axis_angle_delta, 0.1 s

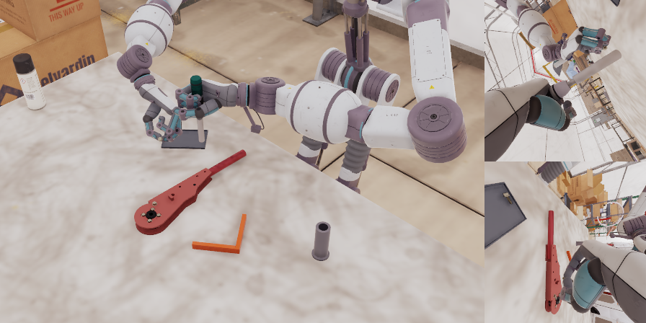R 600 -222 895, 62 34 -71, -54 84 -7, 0, tips 24 50 132, 27 68 135, 9 56 79. L 638 -74 1110, 99 -16 1, 16 98 -8, 0, tips 47 -77 128, 30 -52 80, 8 -50 80. Base. Camera 1337 900 1970, -52 -54 -66, -70 71 -3

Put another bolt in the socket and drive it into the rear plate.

right position: -0.5 0.4 1.7; rotation: 0.57 -0.79 -0.24 11.1; thumb: 0.4 1.7 -1.0; index: 0.3 -1.5 -1.0; middle: 0.0 0.0 0.1
left position: 0.4 -5.2 1.7; rotation: 0.08 0.04 -1.00 6.2; thumb: -0.1 -0.3 -0.2; index: 0.1 -0.7 -0.6; middle: 0.0 0.0 -0.1
base: 0.0 0.0 0.0
